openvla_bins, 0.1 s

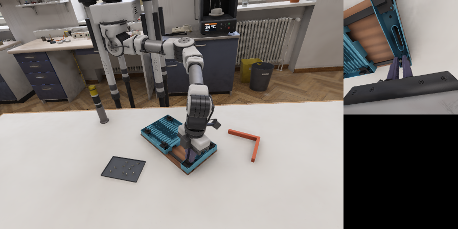R 67 156 671, -6 81 58, 59 50 -63, 10. Base. Camera 573, -8 -81 -58

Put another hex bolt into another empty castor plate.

128 128 128 128 128 128 23 128 128 128
